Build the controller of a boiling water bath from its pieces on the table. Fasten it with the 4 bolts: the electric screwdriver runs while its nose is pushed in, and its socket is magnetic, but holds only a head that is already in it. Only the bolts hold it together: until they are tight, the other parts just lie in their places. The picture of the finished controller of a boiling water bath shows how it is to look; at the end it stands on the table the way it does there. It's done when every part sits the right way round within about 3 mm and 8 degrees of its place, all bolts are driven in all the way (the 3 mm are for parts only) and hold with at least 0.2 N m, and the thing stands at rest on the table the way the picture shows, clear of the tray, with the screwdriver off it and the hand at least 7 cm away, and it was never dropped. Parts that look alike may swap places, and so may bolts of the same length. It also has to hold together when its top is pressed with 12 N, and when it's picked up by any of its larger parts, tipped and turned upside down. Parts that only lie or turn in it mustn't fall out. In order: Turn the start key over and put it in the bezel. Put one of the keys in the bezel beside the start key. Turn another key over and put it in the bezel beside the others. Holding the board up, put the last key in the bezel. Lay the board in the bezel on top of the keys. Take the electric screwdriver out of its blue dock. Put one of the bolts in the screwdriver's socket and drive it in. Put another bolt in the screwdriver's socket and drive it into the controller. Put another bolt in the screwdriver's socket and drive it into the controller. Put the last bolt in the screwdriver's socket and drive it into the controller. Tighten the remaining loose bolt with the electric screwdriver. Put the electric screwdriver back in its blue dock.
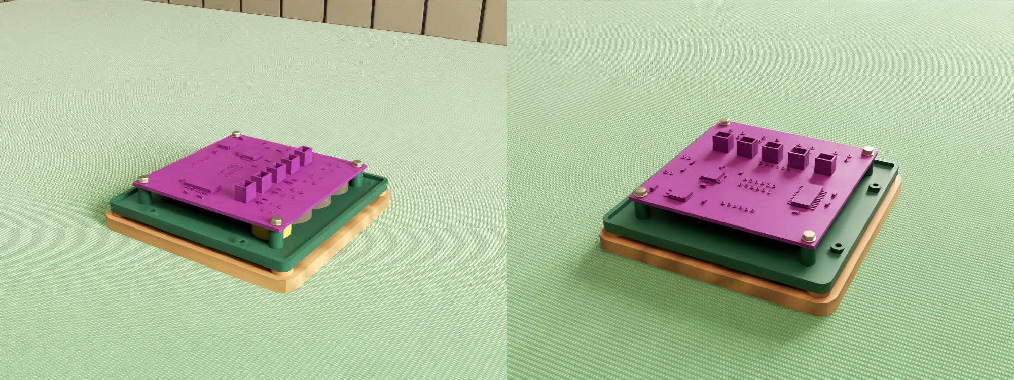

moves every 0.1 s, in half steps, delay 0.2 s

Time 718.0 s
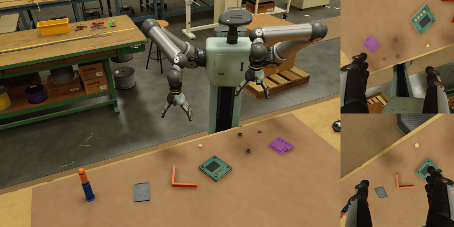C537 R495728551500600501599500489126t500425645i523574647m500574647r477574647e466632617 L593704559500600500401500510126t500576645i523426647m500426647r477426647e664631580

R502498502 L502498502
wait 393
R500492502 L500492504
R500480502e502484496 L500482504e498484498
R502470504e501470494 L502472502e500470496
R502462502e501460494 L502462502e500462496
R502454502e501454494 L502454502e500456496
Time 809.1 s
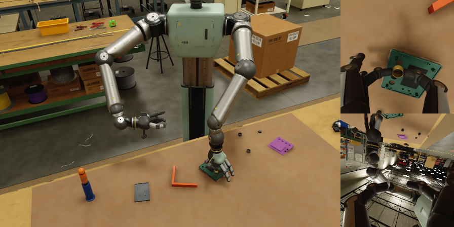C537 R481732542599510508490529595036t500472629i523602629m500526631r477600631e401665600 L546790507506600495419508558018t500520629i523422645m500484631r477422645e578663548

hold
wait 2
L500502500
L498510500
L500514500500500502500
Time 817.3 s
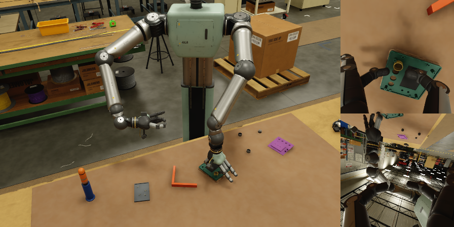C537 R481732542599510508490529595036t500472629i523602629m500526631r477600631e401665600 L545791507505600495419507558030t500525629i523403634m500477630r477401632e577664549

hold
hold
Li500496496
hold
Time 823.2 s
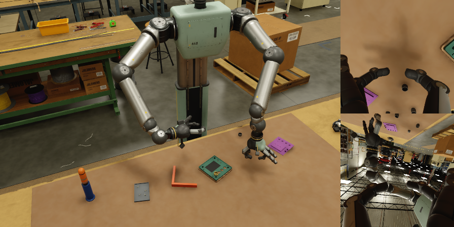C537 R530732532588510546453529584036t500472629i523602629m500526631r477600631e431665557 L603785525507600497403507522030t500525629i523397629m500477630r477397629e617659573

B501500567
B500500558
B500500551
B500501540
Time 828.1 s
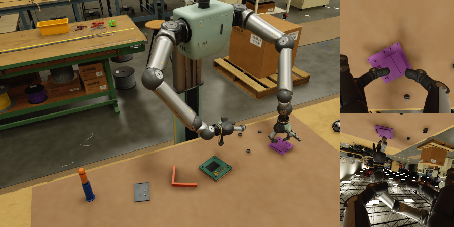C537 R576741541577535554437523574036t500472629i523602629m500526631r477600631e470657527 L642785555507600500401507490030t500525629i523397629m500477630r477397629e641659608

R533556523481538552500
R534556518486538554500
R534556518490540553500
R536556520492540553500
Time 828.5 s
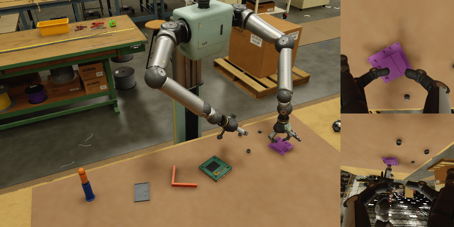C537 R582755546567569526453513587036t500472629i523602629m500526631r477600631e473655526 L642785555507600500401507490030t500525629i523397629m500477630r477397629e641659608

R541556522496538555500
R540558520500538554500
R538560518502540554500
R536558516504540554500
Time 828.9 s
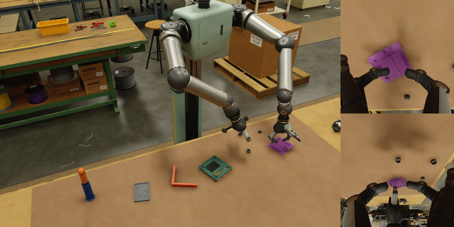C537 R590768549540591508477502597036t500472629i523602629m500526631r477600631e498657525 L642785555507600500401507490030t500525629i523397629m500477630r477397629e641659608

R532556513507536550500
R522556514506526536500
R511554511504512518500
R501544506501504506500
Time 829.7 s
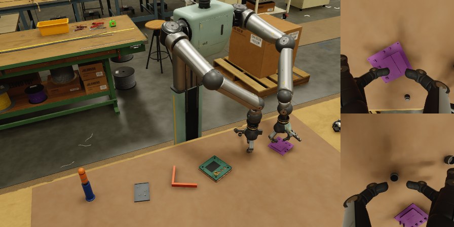C537 R597790553500600506509494599036t500472629i523602629m500526631r477600631e538672545 L642785555507600500401507490030t500525629i523397629m500477630r477397629e641659608

hold
hold
R498498502
hold
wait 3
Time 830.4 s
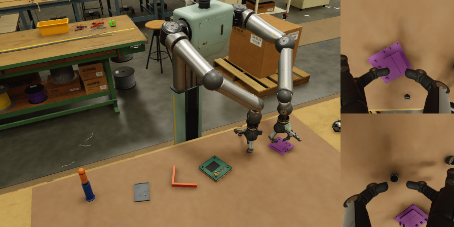C537 R597791553500600506508494599036t500472629i523602629m500526631r477600631e538672545 L642785555507600500401507490030t500525629i523397629m500477630r477397629e641659608

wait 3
R498502500
R500514498
R502526496
R500530496
R498526498
R498520498
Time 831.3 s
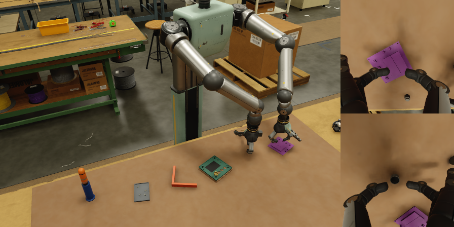C537 R598794552500600506508494599036t500472629i523602629m500526631r477600631e540674547 L642785555507600500401507490030t500525629i523397629m500477630r477397629e641659608

R498512500
R498504502
hold
hold
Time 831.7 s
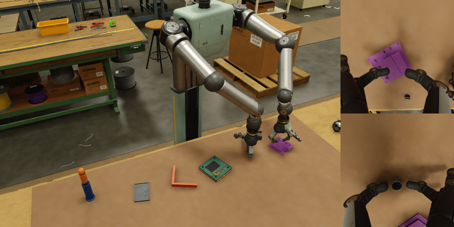C537 R598799551500600506508494599036t500472629i523602629m500526631r477600631e541678551 L642785555507600500401507490030t500525629i523397629m500477630r477397629e641659608

Rt500503500m500497500r500502498
Rt500505500m500495500
Rm500495500
Rt500504500m500495500
Rm500495500
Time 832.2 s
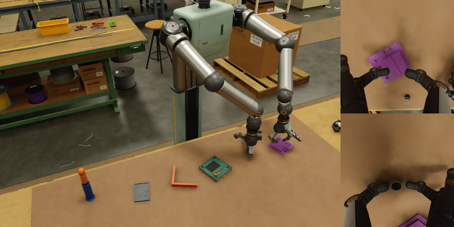C537 R598799552500600506508494599033t500474629i523602629m500525631r477600631e541678551 L642785555507600500401507490030t500525629i523397629m500477630r477397629e641659608

R498498500t500502500m500495500
Rt500503500m500495500
Rt500504500m500495500
Rt500499499m500499499
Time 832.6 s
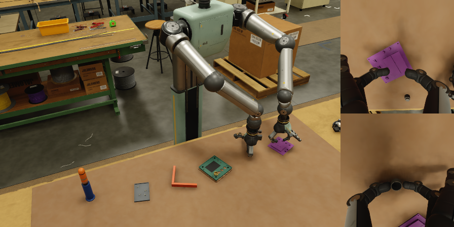C537 R598799552500600506508494599023t500478629i523602629m500519631r477600632e541678551 L642785555507600500401507490030t500525629i523397629m500477630r477397629e641659608

Rt500501498i500499501m500496497r500502498
Rt500503498i500494505m500493496r500499501
Rm500494497r500495504
Rt500504498i500494505m500494498r500493505
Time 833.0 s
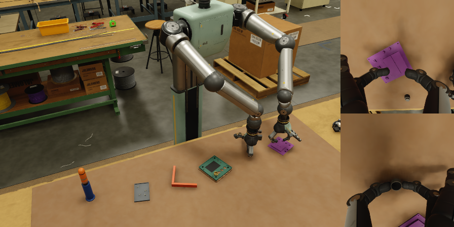C537 R598799551500600506508494599020t500478629i523602629m500516631r477599632e541678551 L642785555507600500401507490030t500525629i523397629m500477630r477397629e641659608

Ri500494505r500493505
R498496502t500504498i500493505r500493505
R498490500i500493505r500493504
R498482500t500504499i500493504
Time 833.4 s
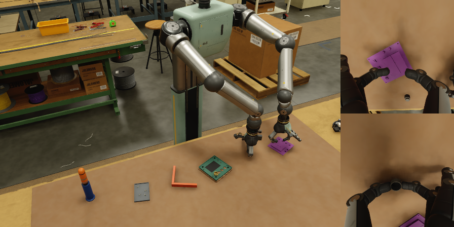C537 R598799551500600506508494599018t500479628i523595635m500515630r477592637e541678551 L642785555507600500401507490030t500525629i523397629m500477630r477397629e641659608

R500476502i500493504r500496502
R500474502i500493504r500495503e503480494
R496478502i500493504r500495503
R498482500
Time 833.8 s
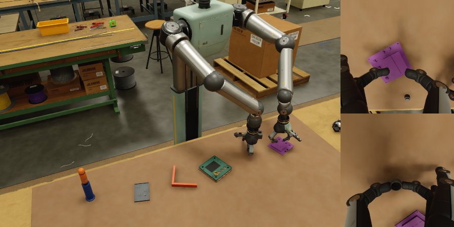C537 R598796551501600506508494599018t500479629i523587641m500515630r477585642e540676549 L642785555507600500401507490030t500525629i523397629m500477630r477397629e641659608

hold
R498496502
hold
hold
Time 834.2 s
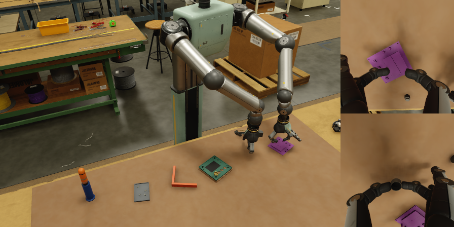C537 R598793551500600506508494599018t500479629i523580644m500515630r477581644e540673547 L642785555507600500401507490030t500525629i523397629m500477630r477397629e641659608

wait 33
Rm500493497
hold
hold
hold
hold
hold
hold
hold
hold
hold
hold
hold
hold
hold
hold
hold
Lt500501500
R496486500 L496488504t500503500m500497500
R496468500 L493472511500498500500
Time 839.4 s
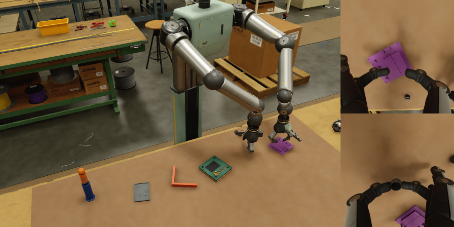C537 R598793552500600506508494599018t500479629i523580645m500515630r477581644e540673547 L642785555507600500401507490030t500525629i523397629m500477630r477397629e641659608

R491450495500506500500 L487472532500488500500e528484519
R478440486500514500500 L476484559500476500500e545506541
R470450479500530500500 L468496578500468500500e550524557
R463470474502552500500 L465500584500464500500
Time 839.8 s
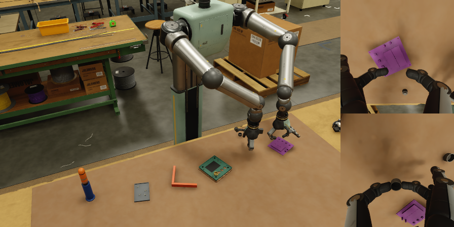C537 R597785551501600506512494599018t500479629i523580645m500515630r477581644e538669544 L640781560507600500402507483035t500527629i523397629m500474630r477397629e645655611

R458486468502564500500 L463502586500462502500
R452496465500566500500 L463502584502462502500
R452500463500566500500 L465502582502464502500
R452502463502566500500 L466506580500464500500
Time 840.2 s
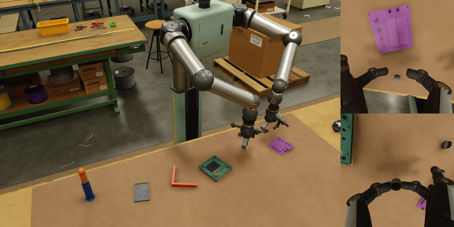C537 R589779544503600506549493587018t500479629i523580645m500515630r477581644e526667536 L633781578506600502410506457036t500528629i523397629m500474630r477397629e656659623

R451500459500568500500e446508486 L473520565500472500500
R451500459500566500500 L480536542500484502500
R451498459500566498500 L489542525502492502500
R450500461500566500500 L495536513
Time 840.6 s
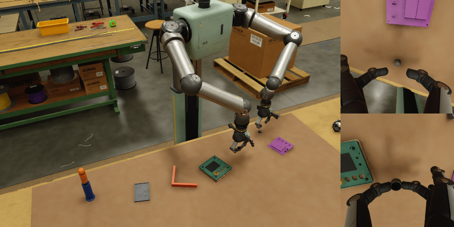C537 R579780535505600503585494552018t500479629i523580645m500515630r477581644e513669532 L627785593505600503422506437036t500528629i523397629m500474630r477397629e660662632

R450500461500566500500 L496522502
R452500463500566500500 L498508502
R452500463500566500500e458504499
R452500463500566498500
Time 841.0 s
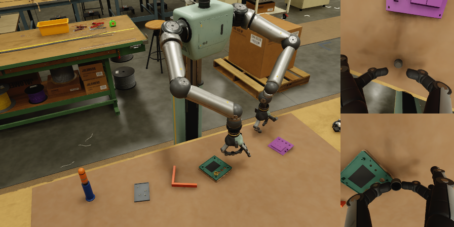C537 R568780526507600500600493504018t500479629i523580645m500515630r477581644e500672530 L626791595504600504424506436036t500528629i523397629m500474630r477397629e659668632

R451500459498568500500
R452498461498566500500
R456504464500564500500
R465510472500560500500e484508504
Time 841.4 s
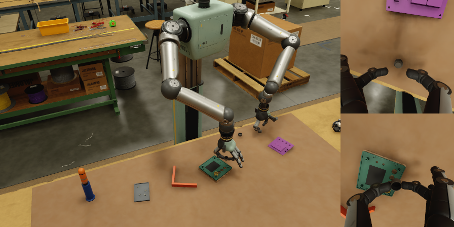C537 R558780517506600497589493455018t500479629i523580645m500515630r477581644e490673530 L626791596504600504424506436036t500528629i523397629m500474630r477397629e659668633

R474522479500544500500
R480534486498522500500
R487540493498508500500
R494532501
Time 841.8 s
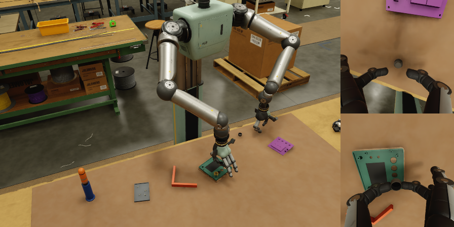C537 R551784511504600495566493425018t500479629i523580645m500515630r477581644e485675531 L626791595504600504424506436036t500528629i523397629m500474630r477397629e659668633

R500518502
R500508502
hold
R498498502
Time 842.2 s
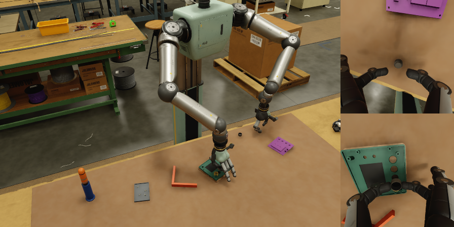C537 R550790510504600494565493424018t500479629i523580645m500515630r477581644e486678532 L626791595504600504424506436036t500528629i523397629m500474630r477397629e659668633

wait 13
R498500502
R496504502
R494508503502498498500
R496510502
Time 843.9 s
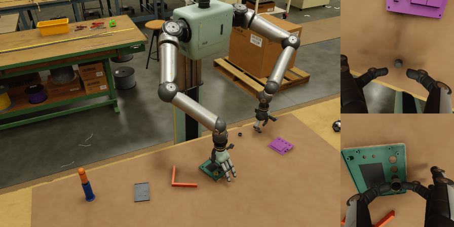C537 R550790510504600494565493424018t500479629i523580645m500515630r477581644e486679533 L626791595504600504424506436036t500528629i523397629m500474630r477397629e659668633

R498508500
hold
hold
hold
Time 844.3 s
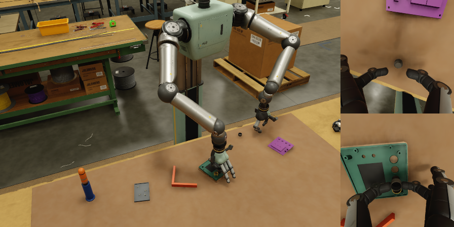C537 R549793510505600495565493425018t500479629i523580645m500515630r477581644e486679533 L626791595504600504424506436036t500528629i523397629m500474630r477397629e659668633

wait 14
R498500502
R498504504
R498506504
R500506502
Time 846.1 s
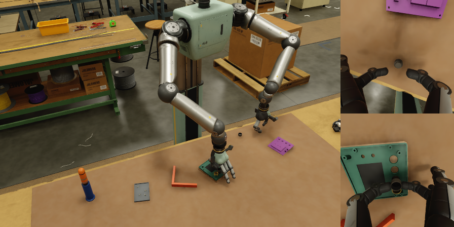C537 R549793510505600495565493425018t500479629i523580645m500515630r477581644e486680533 L626791595504600504424506436036t500528629i523397629m500474630r477397629e659668633

R500506502
R498504504
R500504504
R500504502
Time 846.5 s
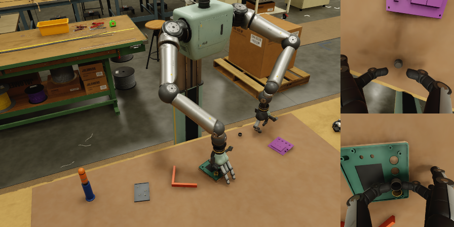C537 R549795510505600495565493425018t500479629i523580645m500515630r477581644e486680534 L626791595504600504424506436036t500528629i523397629m500474630r477397629e659668633

R500504502
R500502502
R500504504
R500506504
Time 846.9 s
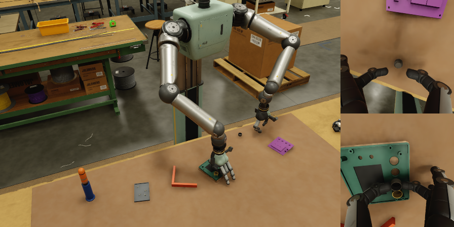C537 R549796510505600495565493425018t500479629i523580645m500515630r477581644e487681534 L626791595504600504424506436036t500528629i523397629m500474630r477397629e659668633

R500496502t500503499
hold
hold
hold
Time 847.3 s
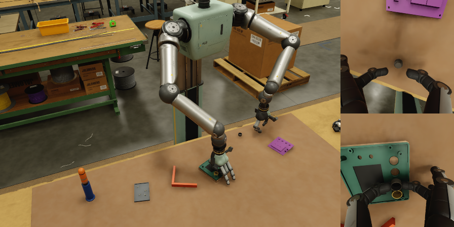C537 R549796510505600495565493425017t500480628i523580645m500515630r477581644e487681534 L626791595504600504424506436036t500528629i523397629m500474630r477397629e659668633

R498498502
hold
hold
hold
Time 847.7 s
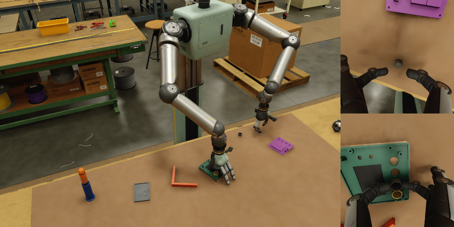C537 R549796511505600495565493425018t500479629i523580645m500515630r477581644e487681534 L626791595504600504424506436036t500528629i523397629m500474630r477397629e659668633

hold
hold
hold
hold
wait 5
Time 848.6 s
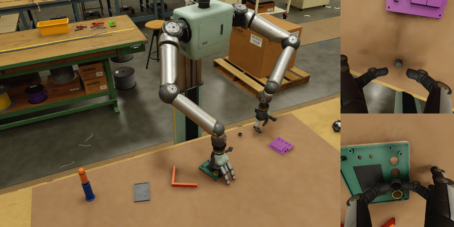C537 R549796511505600495565493425018t500479629i523580645m500515630r477581644e487681534 L626791595504600504424506436036t500528629i523397629m500474630r477397629e659668633

hold
Rt500502499m500496498
Rt500501500m500499500
Rt500499500m500501500
hold
Rt500499500m500501500
Rt500498500
Rt500495500m500504500
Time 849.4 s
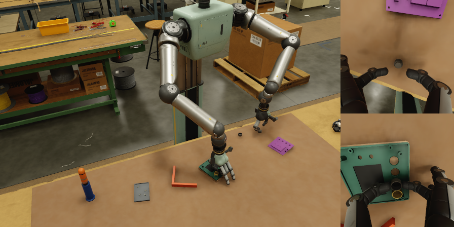C537 R549796511505600495565493425020t500478629i523580645m500516631r477581644e487681534 L626791595504600504424506436036t500528629i523397629m500474630r477397629e659668633

Rt500495500i500511494m500507500r500511494
Rt500497500i500514492m500505500r500516490
Rt500501500i500513492r500514490
Rt500501500i500508494r500509493
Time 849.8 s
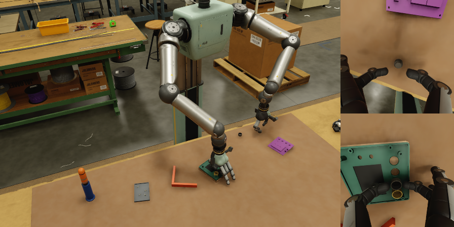C537 R549796511505600495565493425027t500475629i523582644m500520631r477583643e487681534 L626791595504600504424506436036t500528629i523397629m500474630r477397629e659668633

Ri500505496r500507494
Ri500504496
Ri500505496r500507494
R500496502i500505496
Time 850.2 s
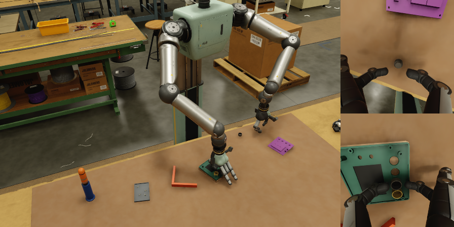C537 R549796511505600495565493425030t500475629i523594636m500522631r477595635e487681534 L626791595504600504424506436036t500528629i523397629m500474630r477397629e659668633

Rr500506494
R498494502i500504496r500504496
R498490502i500504496
R498484502r500502498
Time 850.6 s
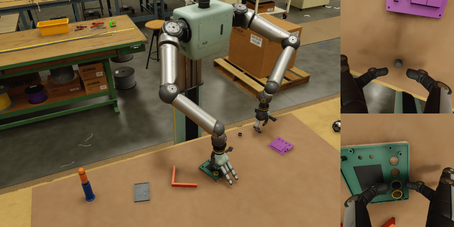C537 R549796511505600495565493425030t500475629i523598633m500523631r477600632e487681534 L626791595504600504424506436036t500528629i523397629m500474630r477397629e659668633

R498480502i500502498
R498480502
R500482502
R500486502i500505495
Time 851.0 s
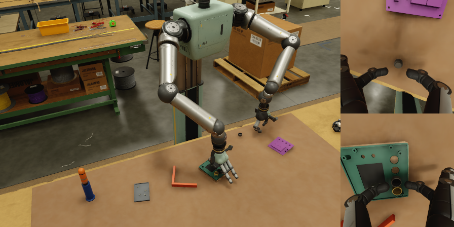C537 R549793511505600495565493425030t500475629i523598633m500523631r477599632e485680533 L626791595504600504424506436036t500528629i523397629m500474630r477397629e659668633

hold
Rr500503498
hold
Rr500504497
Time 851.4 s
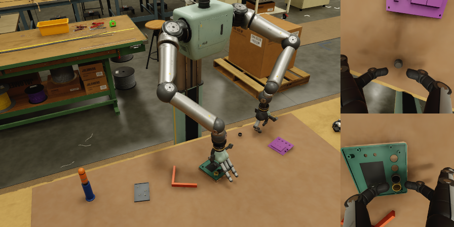C537 R549791510505600495565493425030t500475629i523597634m500523631r477599632e484679533 L626791595504600504424506436036t500528629i523397629m500474630r477397629e659668633

hold
hold
hold
hold
hold
